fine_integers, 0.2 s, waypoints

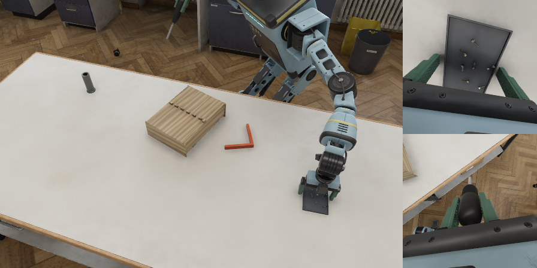R 457 -249 344, 50 0 -87, 34 -92 20, 36. L 339 790 14, 0 0 -100, -77 64 0, 110. Base. Camera 1002 1174 1107, -27 -60 -75, -90 43 -2
45705,-24930,34406,28764,5887,7673,3584,33945,79009,1355,13337,-28413,-30,11000,0,0,0

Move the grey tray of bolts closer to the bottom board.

45669,-24919,34515,28748,5885,7710,0,33942,79008,1360,13336,-28414,-25,8000,-1,0,0
